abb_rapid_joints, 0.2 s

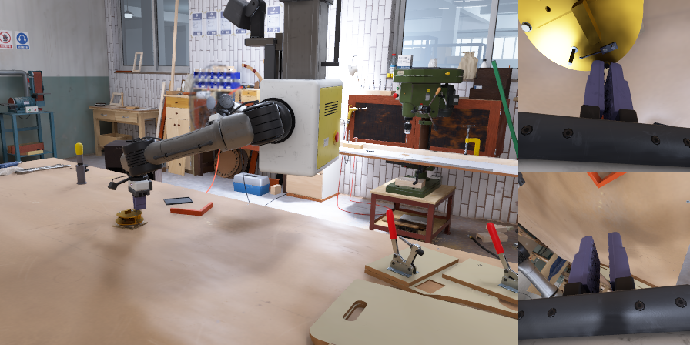R joints 52 60 -39 100 108 -93 54, 489 -324 265, -7 60 -80, -34 -77 -54, 14. L joints 72 14 -91 66 76 -79 -71, 605 58 60, 0 0 -100, 82 -57 0, 5. Torso joints 318. Base. Camera -440 1363 557, 39 -90 -22, -92 -40 1
T_ROB_R: MoveAbsJ [51.6,60.2,-39.2,99.7,108.2,-92.5,53.8], vmax, fine, tool0;
T_ROB_R: g_MoveTo 13.5;
T_ROB_L: MoveAbsJ [72.3,14.3,-90.5,66.5,76.3,-78.6,-71.1], vmax, fine, tool0;
T_ROB_L: g_MoveTo 4.9;
Set_torso [318.0];
Set_base [0.0,0.0,0.0];

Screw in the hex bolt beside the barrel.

T_ROB_R: MoveAbsJ [51.6,60.1,-39.2,99.6,108.1,-92.5,53.7], vmax, fine, tool0;
T_ROB_L: MoveAbsJ [73.3,15.3,-92.7,67.8,77.9,-77.3,-97.0], vmax, fine, tool0;
T_ROB_L: g_MoveTo 6.3;
Set_torso [319.3];
